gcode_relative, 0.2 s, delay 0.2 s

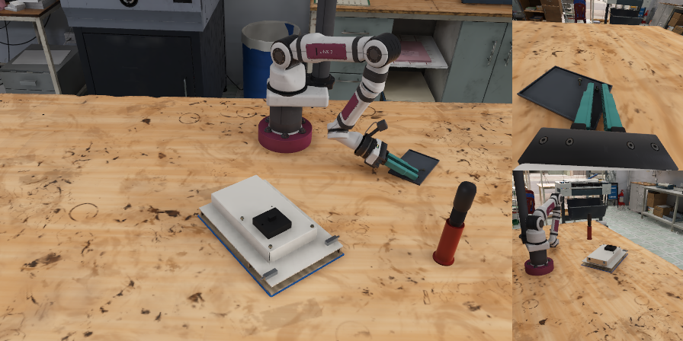R 192 360 16, 25 88 -40, 96 -27 0, 14. Camera 1276 -46 815, -80 -3 -60, -4 100 0

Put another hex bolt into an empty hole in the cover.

G91 G1 X0.8 Y0.1 Z0.0 A-0.1 B0.4 C-0.1 S5.8
